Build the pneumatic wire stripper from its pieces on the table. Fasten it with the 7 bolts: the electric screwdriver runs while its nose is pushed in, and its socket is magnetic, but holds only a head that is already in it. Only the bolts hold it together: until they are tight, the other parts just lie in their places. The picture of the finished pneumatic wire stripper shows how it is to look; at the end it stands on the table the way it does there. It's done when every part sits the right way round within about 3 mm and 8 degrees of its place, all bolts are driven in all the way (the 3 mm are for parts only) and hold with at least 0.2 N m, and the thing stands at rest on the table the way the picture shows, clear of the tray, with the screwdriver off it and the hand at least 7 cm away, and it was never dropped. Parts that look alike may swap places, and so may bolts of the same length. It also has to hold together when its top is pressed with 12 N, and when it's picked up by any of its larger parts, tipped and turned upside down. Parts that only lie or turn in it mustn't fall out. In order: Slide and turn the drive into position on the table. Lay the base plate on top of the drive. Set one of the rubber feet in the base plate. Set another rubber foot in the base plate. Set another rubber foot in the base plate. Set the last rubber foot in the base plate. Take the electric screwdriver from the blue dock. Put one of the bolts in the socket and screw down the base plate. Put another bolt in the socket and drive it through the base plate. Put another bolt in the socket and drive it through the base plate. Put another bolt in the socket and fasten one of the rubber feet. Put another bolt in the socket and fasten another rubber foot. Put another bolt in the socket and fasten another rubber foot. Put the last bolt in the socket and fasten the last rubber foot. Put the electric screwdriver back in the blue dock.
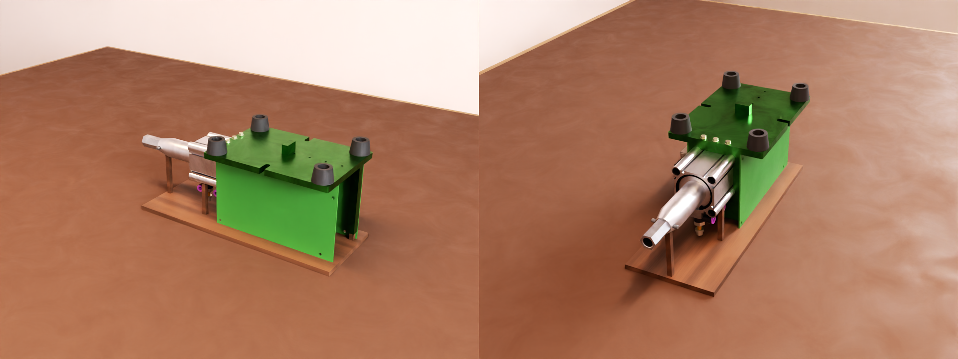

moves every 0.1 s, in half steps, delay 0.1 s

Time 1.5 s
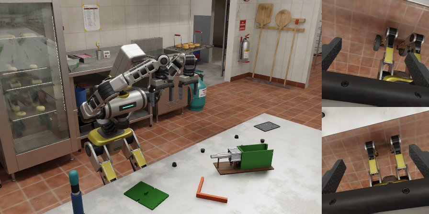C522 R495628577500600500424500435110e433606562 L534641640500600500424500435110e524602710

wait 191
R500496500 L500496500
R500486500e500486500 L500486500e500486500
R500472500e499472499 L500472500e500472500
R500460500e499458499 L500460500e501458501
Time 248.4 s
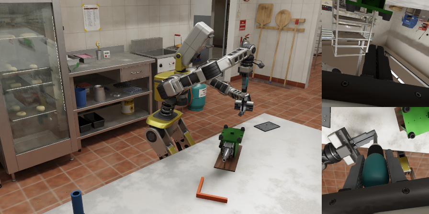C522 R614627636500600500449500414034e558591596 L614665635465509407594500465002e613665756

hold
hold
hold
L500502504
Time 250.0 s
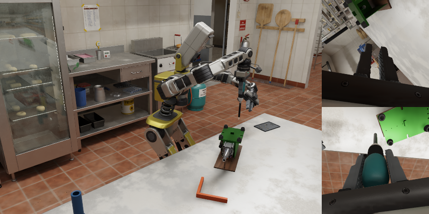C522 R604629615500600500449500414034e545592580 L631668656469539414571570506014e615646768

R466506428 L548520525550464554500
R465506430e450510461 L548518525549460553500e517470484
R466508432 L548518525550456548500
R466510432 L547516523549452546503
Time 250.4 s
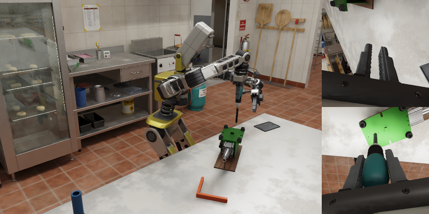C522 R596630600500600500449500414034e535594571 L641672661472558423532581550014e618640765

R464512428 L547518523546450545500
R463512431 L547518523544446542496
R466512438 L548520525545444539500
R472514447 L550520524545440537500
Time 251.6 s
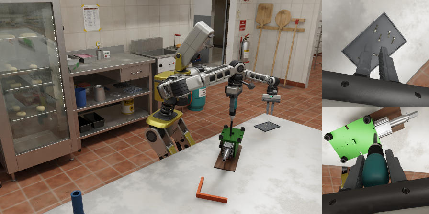C522 R584638576500600500449500414034e516603560 L672686676490595471406500533011e628630746

R500498500 L542528521533426505500
L535528520531426502500
L526526515527432497500
L517522510521442497500e504494470
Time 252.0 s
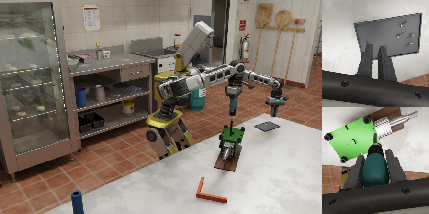C522 R584638576500600500449500414034e516603560 L680692681497600491403495478011e631629737

L510514507514460498500
L504508505510476498500
hold
hold
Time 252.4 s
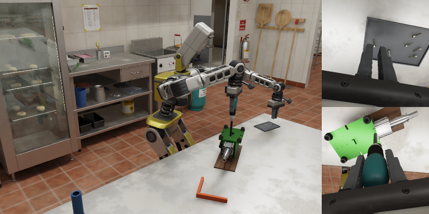C522 R584638576500600500449500414034e517603560 L682695682500600500412500453011e631629732

L500500500
hold
hold
L500500500
hold
L500500500500498500500
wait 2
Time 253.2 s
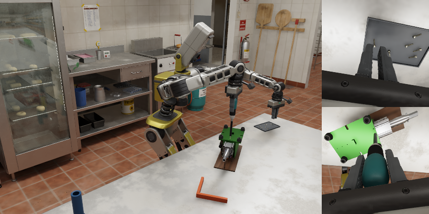C522 R584638576500600500449500414034e517603560 L682695682500600500412500452011e631629732

hold
hold
hold
hold
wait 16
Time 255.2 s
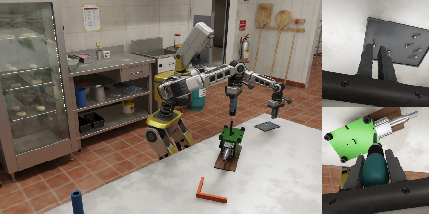C522 R584638576500600500449500414034e517603560 L682695682500600500412500452011e631629732

hold
hold
hold
hold
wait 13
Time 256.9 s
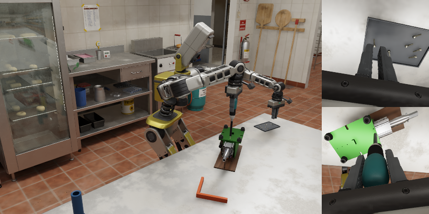C522 R584638576500600500449500414034e517603560 L682695682500600500412500452011e631629732

hold
hold
hold
hold
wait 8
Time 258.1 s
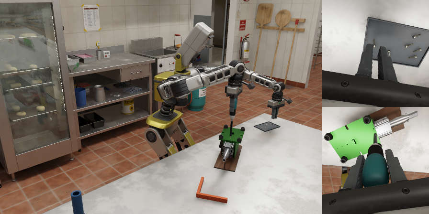C522 R584638576500600500449500414034e517603560 L682695682500600500412500452011e631629732

hold
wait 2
L497500499500504500500
L493498494500512500500
L484496489500526500500
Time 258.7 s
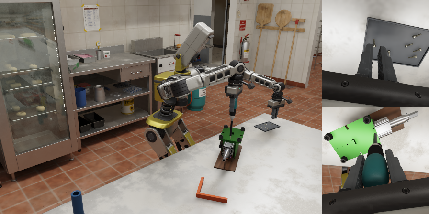C522 R584638576500600500449500414034e517603560 L682695682500600500412500453011e631629732

L470494481500546500500
L457494473500564500500
L448496466500576500500
L445498465500582500500
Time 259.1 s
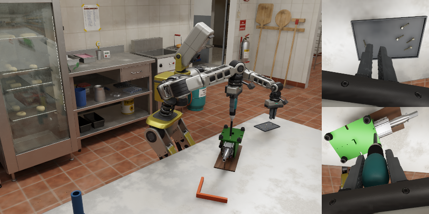C522 R584638576500600500449500414034e517603560 L676694678500600501401500484011e631628733

L452502471498578501500
L464508477498570501500
L478510485500550500500
L488508492500532500500
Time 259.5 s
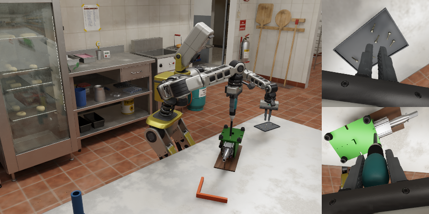C522 R584638576500600500449500414034e517603560 L666694672500600500408500540011e631628734

L494504496
L499502498500504500500
hold
L501500502
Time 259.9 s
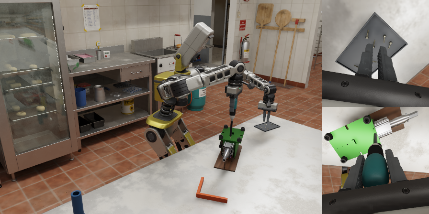C522 R584638576500600500449500414034e517603560 L665695670501600500415501553011e631629734

hold
hold
hold
hold
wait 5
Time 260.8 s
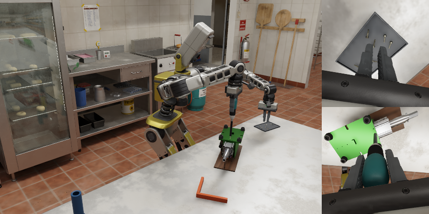C522 R584638576500600500449500414034e517603560 L665695670501600500415500553011e631629734

hold
hold
hold
hold
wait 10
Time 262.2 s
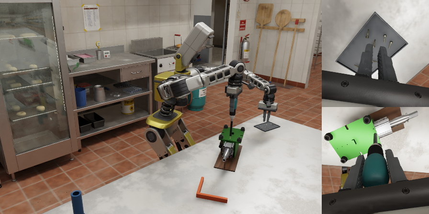C522 R584638576500600500449500414034e517603560 L665695670501600500415500553011e631629734

hold
hold
hold
hold
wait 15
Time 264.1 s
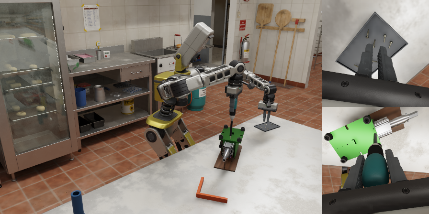C522 R584638576500600500449500414034e517603560 L665695670501600500415500553011e631629734

hold
hold
hold
hold
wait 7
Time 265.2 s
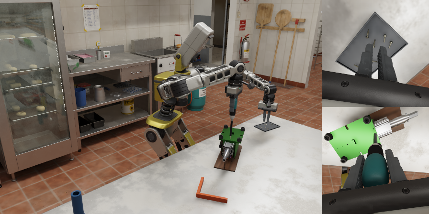C522 R584638576500600500449500414034e517603560 L665695670501600500415500553011e631629734

hold
hold
hold
hold
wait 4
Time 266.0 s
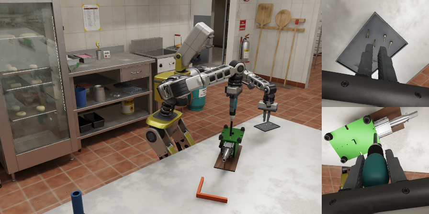C522 R584638576500600500449500414034e517603560 L665695670501600500415500553011e631629734

hold
hold
hold
hold
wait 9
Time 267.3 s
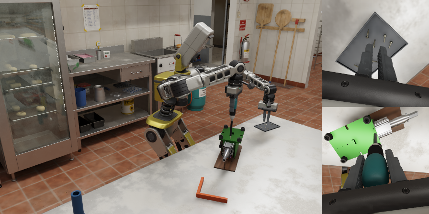C522 R584638576500600500449500414034e517603560 L665695670501600500415500553011e631629734

hold
hold
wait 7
R499502503
R499506503
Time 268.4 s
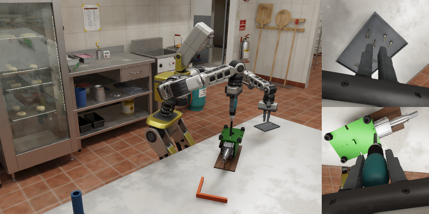C522 R584638576500600500449500414034e517603560 L665695670501600500415500553011e631629734

R499508503
R498508501
R498504501
R498502501
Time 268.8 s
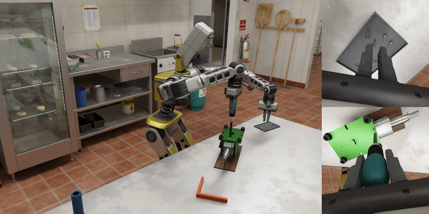C522 R584640577500600500449500414034e516604560 L665695670501600500415500553011e631629734

R500502500
R500502500
R500502500
R500502500
